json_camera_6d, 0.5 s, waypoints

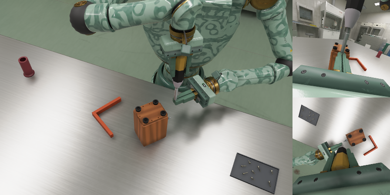R 101 -80 875, 3 72 69, -97 19 -16, 33. L 107 10 998, -89 35 -29, -45 -69 57, 2. Base. Camera 933, 0 -63 -78
{"right": {"position": [0.101, -0.080, 0.875], "rotation": [0.252, 0.666, -0.702, -0.967, 0.195, -0.162], "gripper": 0.033}, "left": {"position": [0.107, 0.010, 0.998], "rotation": [0.000, -0.635, -0.773, -0.452, -0.689, 0.566], "gripper": 0.002}, "base": [0.000, 0.000, 0.000]}

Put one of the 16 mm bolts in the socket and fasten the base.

{"right": {"position": [0.100, -0.082, 0.874], "rotation": [0.251, 0.664, -0.705, -0.968, 0.196, -0.159], "gripper": 0.000}, "left": {"position": [0.107, 0.010, 0.999], "rotation": [0.000, -0.635, -0.772, -0.452, -0.689, 0.567], "gripper": 0.011}, "base": [0.000, 0.000, 0.000]}
